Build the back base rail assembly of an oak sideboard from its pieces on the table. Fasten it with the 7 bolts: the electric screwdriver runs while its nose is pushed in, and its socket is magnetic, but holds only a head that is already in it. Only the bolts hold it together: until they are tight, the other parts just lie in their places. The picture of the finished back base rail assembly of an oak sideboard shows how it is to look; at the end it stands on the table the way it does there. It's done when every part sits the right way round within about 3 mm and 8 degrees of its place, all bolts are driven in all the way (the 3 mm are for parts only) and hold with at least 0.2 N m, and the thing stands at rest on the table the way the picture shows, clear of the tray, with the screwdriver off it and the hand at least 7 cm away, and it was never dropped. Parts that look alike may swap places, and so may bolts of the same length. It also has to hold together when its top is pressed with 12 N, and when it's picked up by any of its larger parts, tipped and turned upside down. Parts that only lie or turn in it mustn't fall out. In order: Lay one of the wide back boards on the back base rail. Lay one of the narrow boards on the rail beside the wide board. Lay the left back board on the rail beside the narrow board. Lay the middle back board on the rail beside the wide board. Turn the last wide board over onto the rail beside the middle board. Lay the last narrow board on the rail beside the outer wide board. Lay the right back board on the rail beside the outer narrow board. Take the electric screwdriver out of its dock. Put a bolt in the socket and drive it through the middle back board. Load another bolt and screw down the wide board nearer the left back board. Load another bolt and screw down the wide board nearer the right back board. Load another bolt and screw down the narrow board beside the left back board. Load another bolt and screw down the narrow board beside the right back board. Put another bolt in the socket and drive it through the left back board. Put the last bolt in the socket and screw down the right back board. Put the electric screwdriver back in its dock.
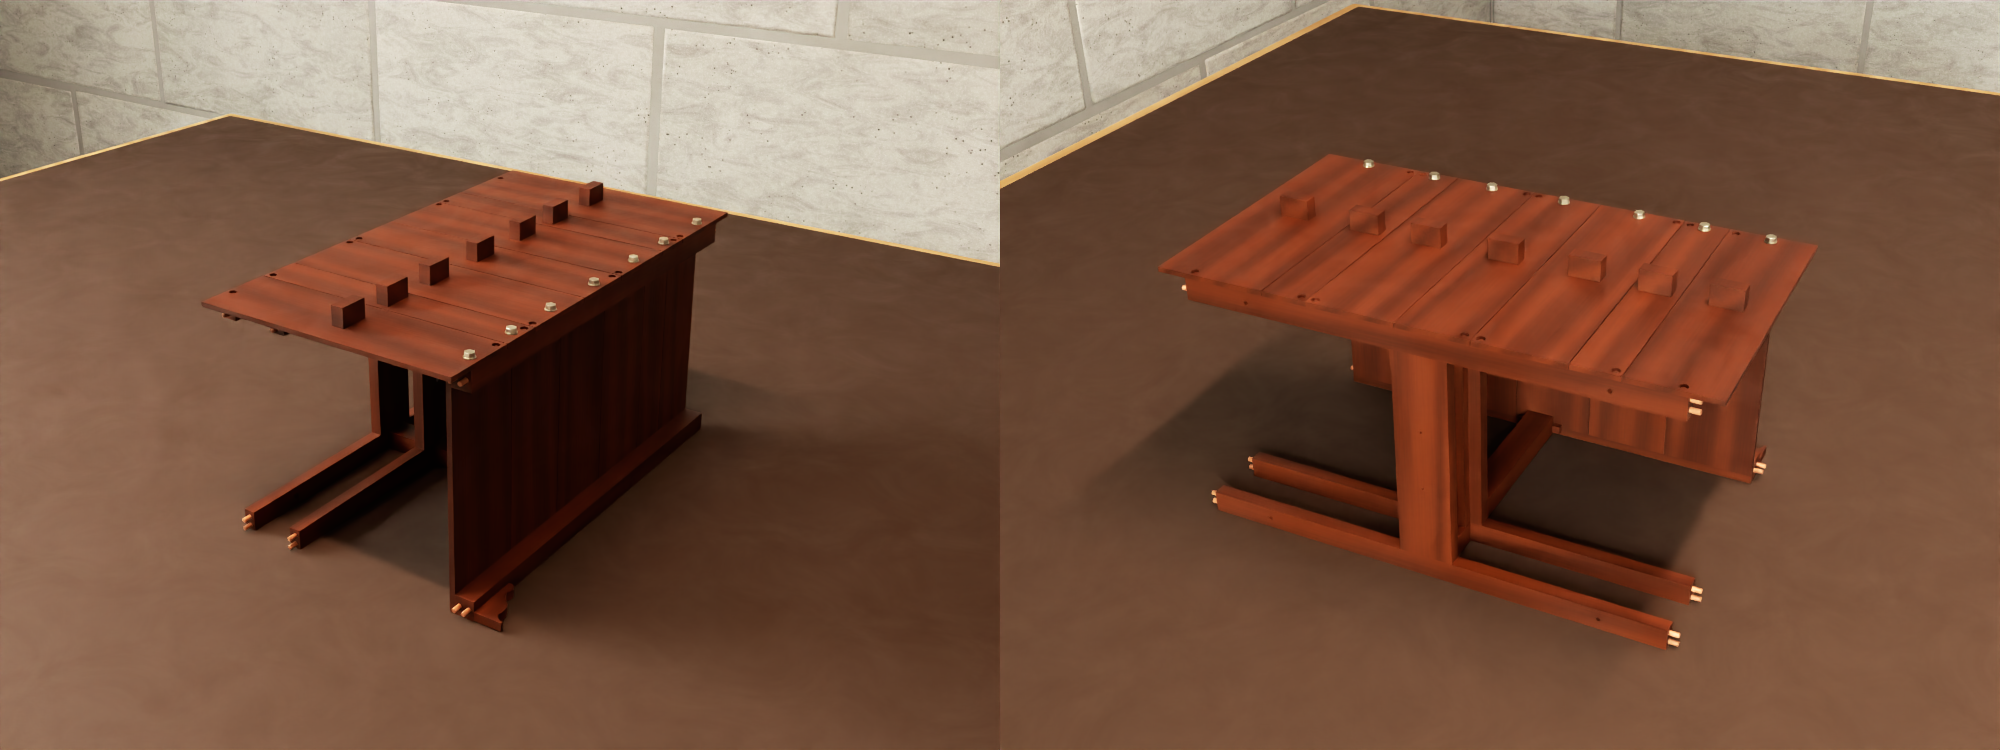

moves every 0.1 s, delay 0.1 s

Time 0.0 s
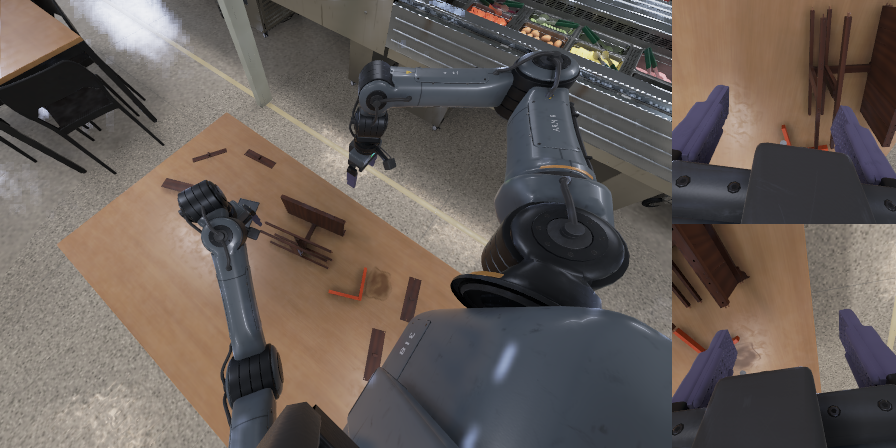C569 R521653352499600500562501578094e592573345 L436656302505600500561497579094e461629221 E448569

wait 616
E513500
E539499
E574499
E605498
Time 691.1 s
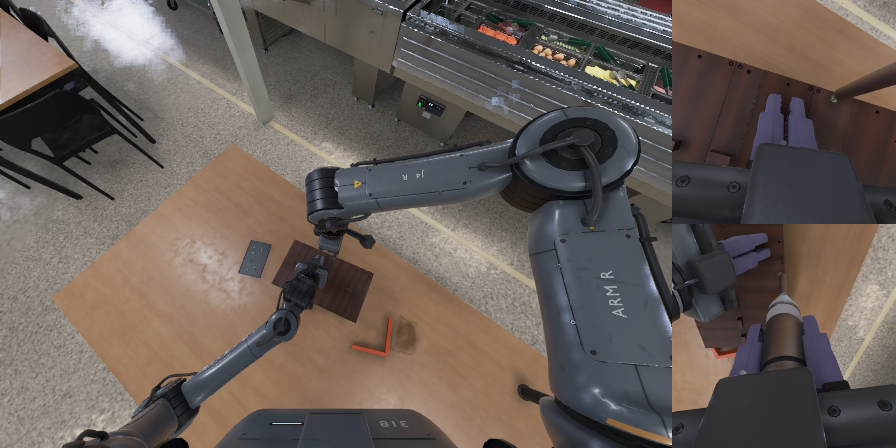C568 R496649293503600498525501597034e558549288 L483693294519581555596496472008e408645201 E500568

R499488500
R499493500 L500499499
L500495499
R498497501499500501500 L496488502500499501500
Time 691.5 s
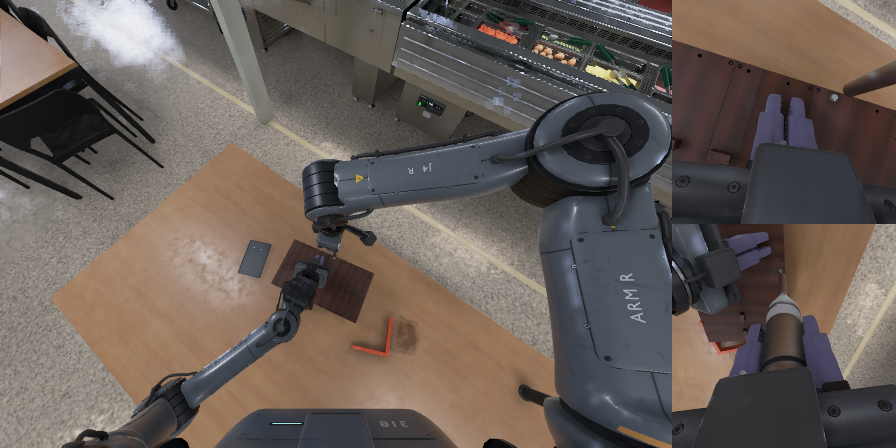C568 R496644293503600498526501597034e558546288 L483692293519581555596497472008e407645201 E500568

R497496503498498503500 L490482506500498502500
R493493507497496505500 L481481510499496504500
R489490511496494508500 L470484514498494506500
R485488516495492510500 L462490516497493507500
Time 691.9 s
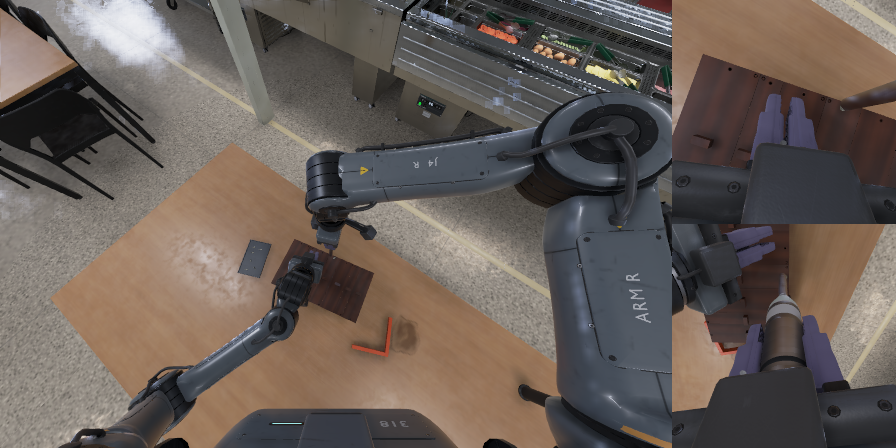C569 R494642295498600495521506598034e560546288 L477684296513583555597500477008e405644205 E500568

R482487519494491512500 L458496515496492508500
R482489520493491513500 L456502513494491507500
R483492520493491513500 L455505513493491506500
R486497520493491513500e498508502 L457511510492491505500
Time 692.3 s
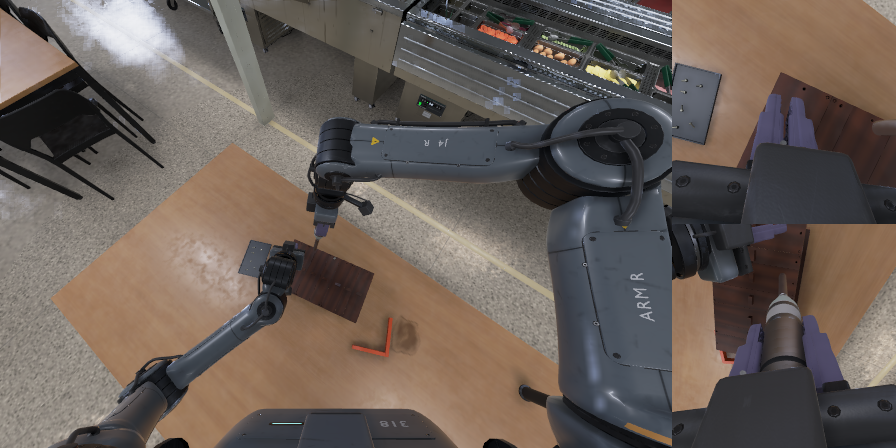C568 R487638303481597483506518598034e563548288 L458683303497587549599510488008e400642210 E500568

R489502522493491514500 L459515509492491504500
R495505525494493514500 L462522507492492502500
R499508526493494514500 L464528505491492501500
R504512527492495515500 L465532501490492500500
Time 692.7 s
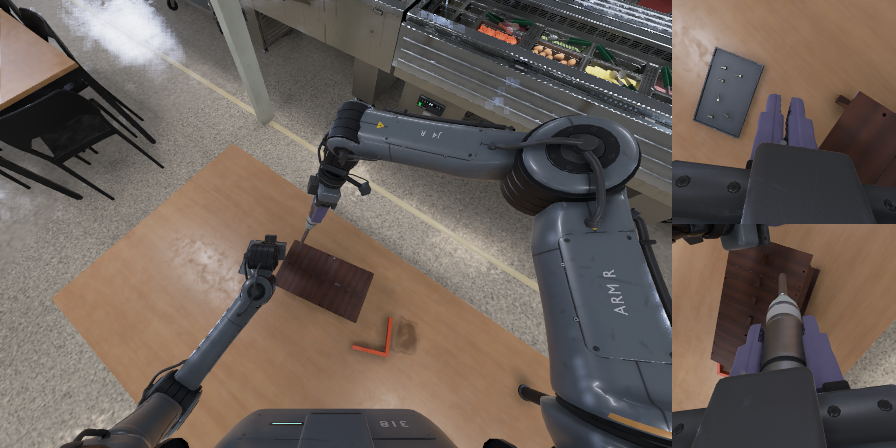C568 R484640315463587467487530595034e561556289 L438694306487593535599513501008e411646204 E500568

R507516529492496515500 L463533501490493499500
R510522527492498515500 L463535499490493497500
R511526525493501515500 L464535498489493496500
R510528522493503515500 L466534497489493494500
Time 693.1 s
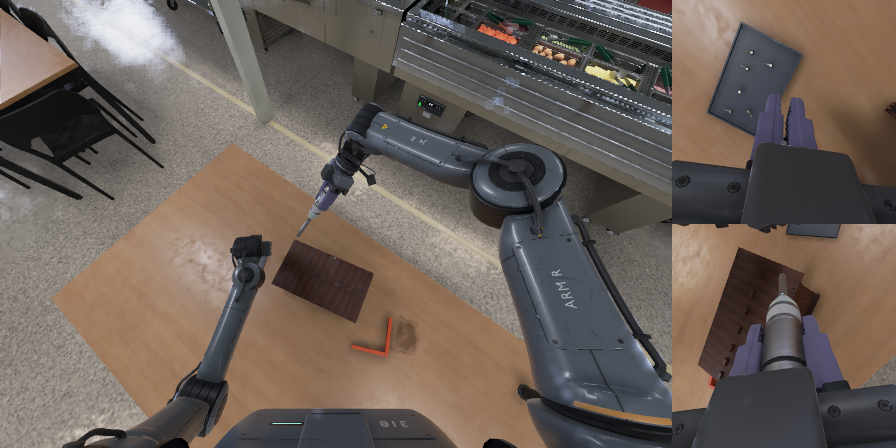C568 R487649326447573457476536590034e556565290 L424707306488597520599510509008e422648203 E500568

R506526519494505515500 L468533498489493493500
R502525514497508514500 L472530497489495493500
R501525509499510513500 L477526497490496493500
R500524504501512512500 L484520497493496493500
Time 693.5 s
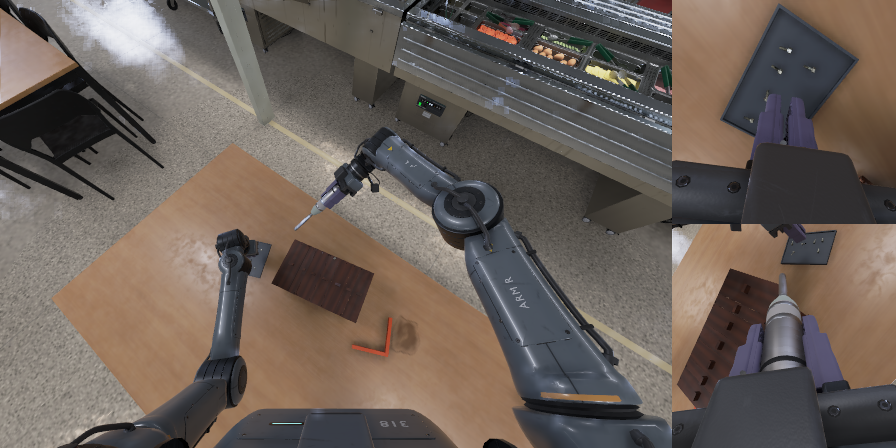C568 R490661333429557458476537590034e551583287 L411721304498600503599502516008e432649213 E500568

R498522501503513511500 L490513498496497495500
R498520498506513509500 L495507499498499498500
R500521497508514508500
R503523495509514507500
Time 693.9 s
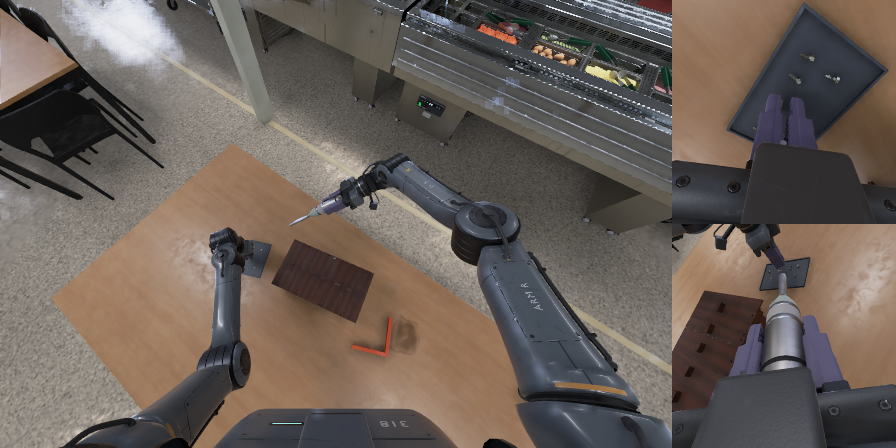C568 R489673332414546479490526596034e569599282 L407726304504600497598497519008e433648220 E500568

R505525493509514506500
R506526492510514505500
R507528491511514504500e531529470
R508527490510514503500
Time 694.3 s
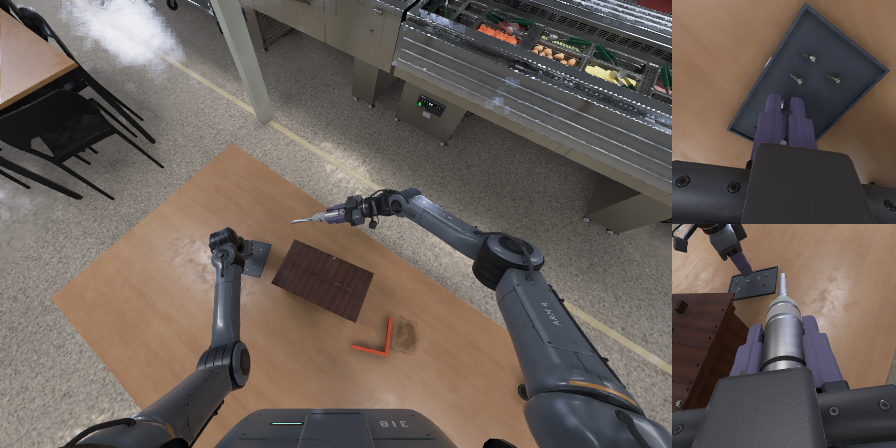C568 R491685328409542501507513599034e581609273 L407726303504600497598497519008e433648220 E500568

R508523490509513503500
R507516493507510502500
R505510496505506501500 L500500501
R503504499503504501500
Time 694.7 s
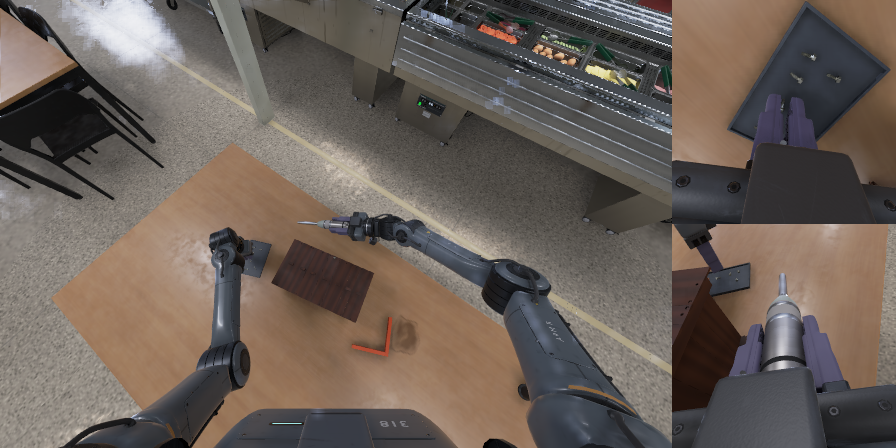C569 R494695324410538521523502597034e589619261 L407726303504600497598497519008e433648220 E500568

hold
hold
hold
hold
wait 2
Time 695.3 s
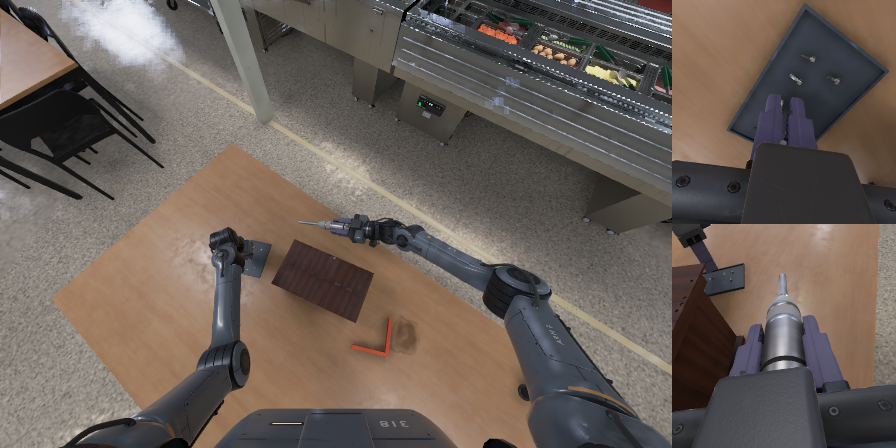C568 R495696324410537523525501597034e590621259 L407726303504600497598497519008e433648220 E500568

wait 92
L500501500
L500504500
L500507500
L500509501499500500500
L500510501
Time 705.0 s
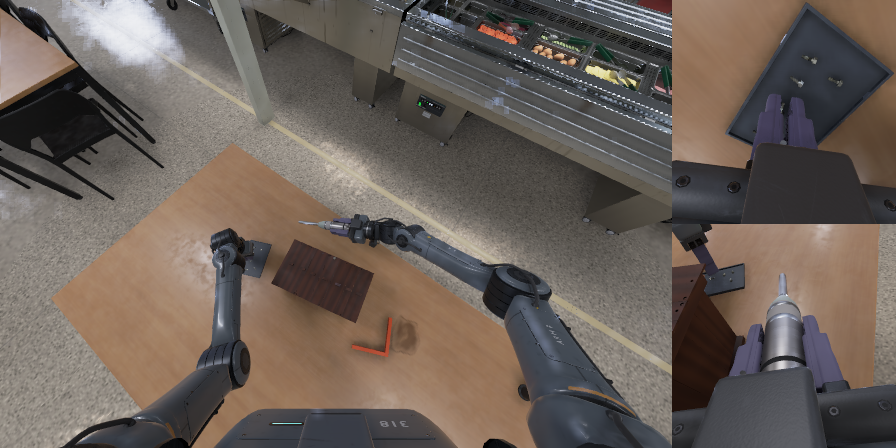C568 R495696324410537523525501597034e590621259 L407728303504600497598497519008e433648220 E500568

L500510501
L501509500
L500506501
hold
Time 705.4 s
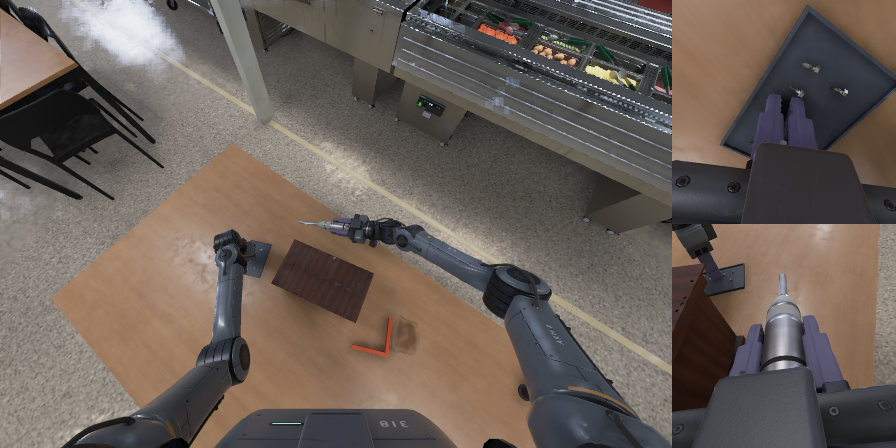C568 R495696324410537523525501597034e590621259 L407733303504600496598497519008e432647222 E500568

hold
L500501500500500500492
hold
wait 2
L499501500
